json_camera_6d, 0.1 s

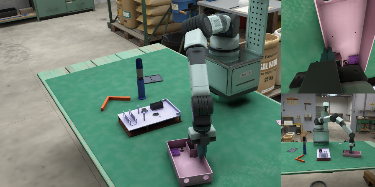R 240 241 1272, 8 88 46, -99 14 -8, 4. Camera 854, -8 -88 -46
{"arm": {"position": [0.240, 0.241, 1.272], "rotation": [0.136, 0.447, -0.884, -0.987, 0.136, -0.083], "gripper": 0.004}}

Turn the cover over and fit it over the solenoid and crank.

{"arm": {"position": [0.238, 0.222, 1.261], "rotation": [0.137, 0.447, -0.884, -0.987, 0.137, -0.083], "gripper": 0.000}}
